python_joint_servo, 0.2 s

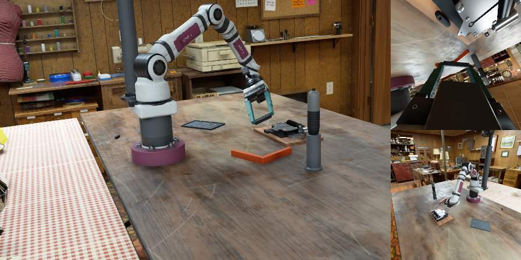R joints -25 57 86 -70 100 -26, 365 0 87, -22 -80 -56, 73 -52 45, 59. Camera -315 -1402 450, 29 92 -25, 95 -32 -7
arm.servo_j([-0.432, 0.994, 1.496, -1.224, 1.745, -0.453])
arm.gripper.move(0.059)

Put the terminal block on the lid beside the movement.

arm.servo_j([-0.482, 1.046, 1.411, -1.263, 1.788, -0.615])
arm.gripper.move(0.049)
